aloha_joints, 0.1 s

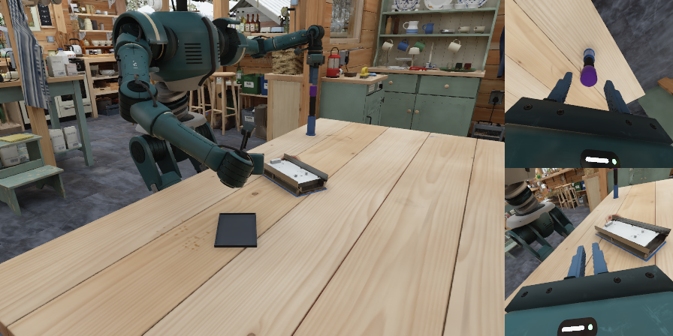R joints 59 39 -77 45 -34 107 -118, 446 -226 134, -49 84 -23, 87 50 0, 14. L joints 115 106 -102 107 -93 103 -141, 288 545 251, 1 0 -100, -61 79 -1, 60. Torso joints 407. Base. Camera 939 -918 436, -52 77 -36, 83 56 0
[1.999, 1.842, -1.778, 1.860, -1.618, 1.794, -2.455, 0.54, 1.033, 0.677, -1.344, 0.779, -0.600, 1.869, -2.054, 0.13, 0.407, 0.000, 0.000, 0.000]

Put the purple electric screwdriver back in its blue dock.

[2.016, 1.802, -1.679, 1.835, -1.580, 1.909, -2.442, 0.54, 1.040, 0.692, -1.340, 0.806, -0.594, 1.863, -2.035, 0.13, 0.400, 0.000, 0.000, 0.000]
